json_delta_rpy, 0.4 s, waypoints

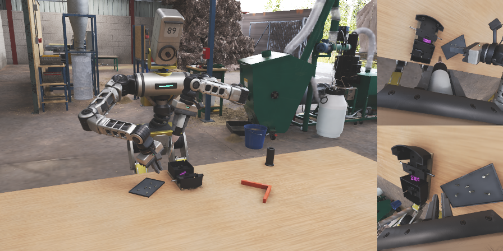R 452 -135 80, -25 42 -87, 39 -78 -49, 8. L 403 -33 239, 0 -29 -96, 14 -95 29, 36. Base. Camera 1658 -474 643, -89 35 -28, 36 93 3

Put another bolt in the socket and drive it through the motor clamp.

{"right": {"position": {"x": 6.0, "y": -26.6, "z": -2.2}, "rotation": {"roll": -15.0, "pitch": 3.3, "yaw": -29.3}, "grip": 0.08}, "left": {"position": {"x": 25.3, "y": -13.2, "z": 11.4}, "rotation": {"roll": -7.7, "pitch": -10.5, "yaw": -20.9}, "grip": 0.24}}
